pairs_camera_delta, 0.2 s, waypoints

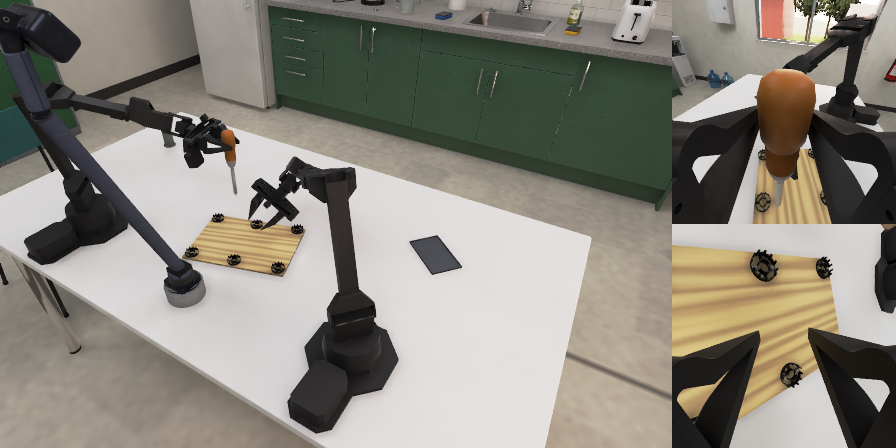R -229 -7 1285, -63 69 37, -75 -66 -4, 44. L -284 -215 1198, 93 34 -15, -33 57 -76, 37. Camera 1633, 0 -79 -62

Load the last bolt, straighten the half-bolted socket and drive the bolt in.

R: position x=+12 y=+1 z=+7 rotation rx=+3.9 ry=-1.8 rz=-7.1 grip=+1 | L: position x=+0 y=+0 z=+0 grip=-5
